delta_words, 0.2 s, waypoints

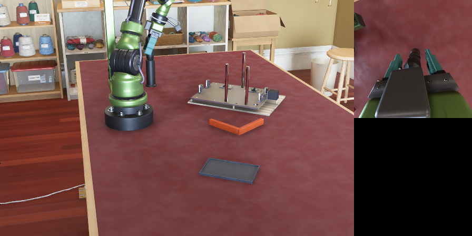R -129 458 1932, -38 92 -6, -14 0 99, 64. Camera 617, 0 37 93, 100 1 0

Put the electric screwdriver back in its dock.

R right 7 up 16 away 1 tipaway 0
